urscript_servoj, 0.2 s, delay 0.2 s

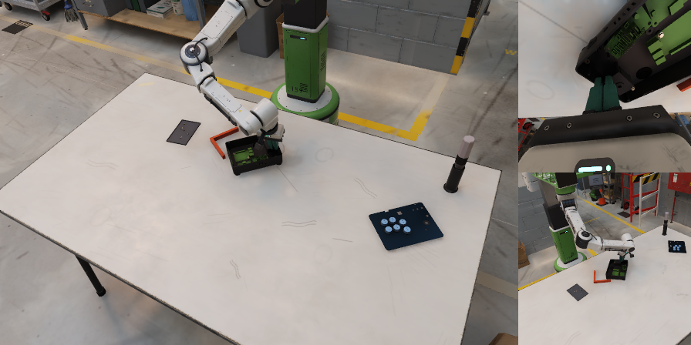R joints 19 73 -110 87 -91 79 58, 669 216 825, -29 -6 -96, 21 -98 0, 6. Torso joints 462. Base. Camera 1657 813 1897, -57 -39 -73, -49 87 -9
servoj([0.3234, 1.2804, -1.9166, 1.5204, -1.5912, 1.3704, 1.0180])
rq_move(239)
set_torso([0.462])
set_base([0.000, 0.000, 0.0000])

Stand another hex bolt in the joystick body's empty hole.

servoj([0.3225, 1.2774, -1.9187, 1.5152, -1.5934, 1.3677, 1.0152])
rq_move(245)
